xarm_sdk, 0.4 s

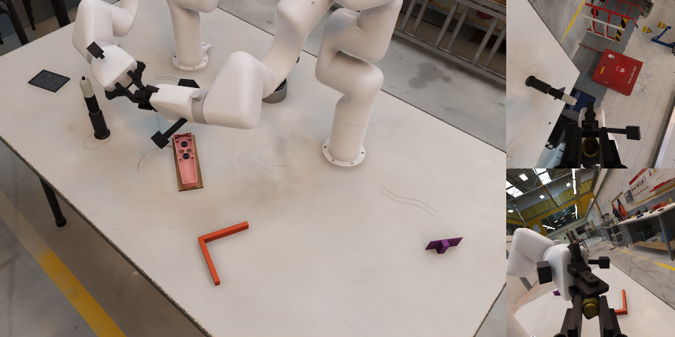R 485 -24 296, 17 99 0, 89 -16 -42, 19. L 492 26 299, 31 -92 -23, 42 -8 90, 19. Camera 933 750 1001, -49 -43 -76, -67 74 1
right.set_servo_cartesian([484.7, -23.7, 296.5, -90.1, -64.9, -9.8])
right.set_gripper_position(177)
left.set_servo_cartesian([491.5, 26.0, 299.4, 104.1, 21.1, 23.5])
left.set_gripper_position(178)

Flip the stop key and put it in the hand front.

right.set_servo_cartesian([484.8, -23.8, 296.8, -90.0, -65.0, -9.9])
right.set_gripper_position(312)
left.set_servo_cartesian([491.4, 26.1, 299.1, 104.2, 21.1, 23.6])
left.set_gripper_position(84)
